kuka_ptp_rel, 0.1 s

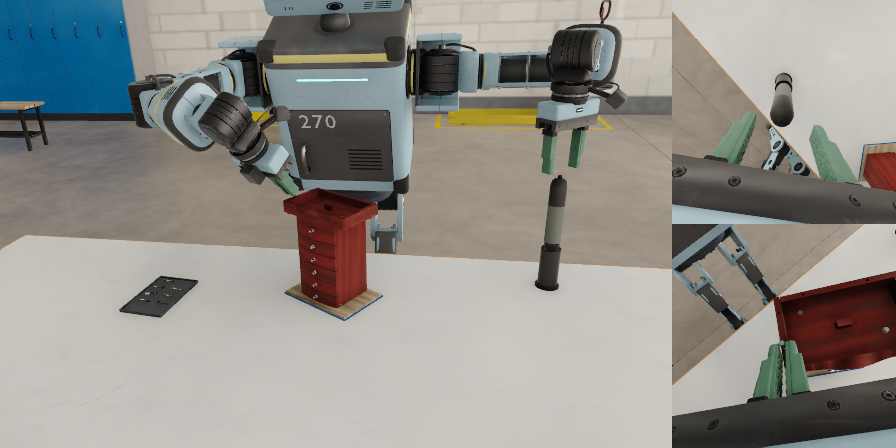R joints 112 20 -87 76 -53 93 88, 465 -30 228, -55 33 -77, 51 86 1, 6. L joints 118 89 -79 113 -85 102 -116, 380 487 263, 0 0 -100, 64 -77 0, 62. Torso joints 422. Base. Camera 1449 275 575, -90 -20 -38, -20 98 -4

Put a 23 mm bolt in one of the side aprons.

R: PTP_REL {A1 -0.06, A2 0.01, A3 -0.03, A4 0.02, A5 -0.05, A6 -0.06, A7 -0.03}
R: GRIP(0.0)
